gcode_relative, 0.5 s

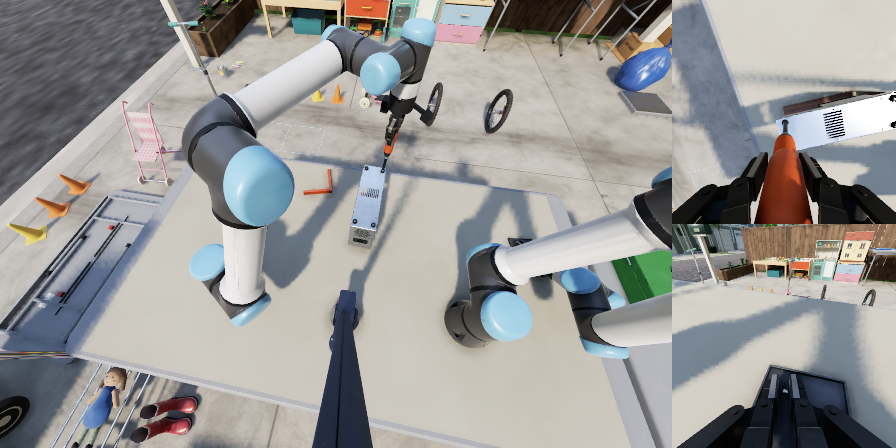R 386 -658 26, 81 33 -47, 37 -93 -1, 12. L 545 -64 337, 0 -1 -100, -96 28 -1, 42. Camera -95 12 846, 48 9 -87, 18 -98 0

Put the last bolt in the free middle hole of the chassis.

T1 G91 G1 X-0.1 Y0.3 Z-2.5 A0.0 B0.0 C-0.2 S12.2
T2 G91 G1 X0.0 Y-0.1 Z0.0 A0.0 B0.0 C0.0 S32.6
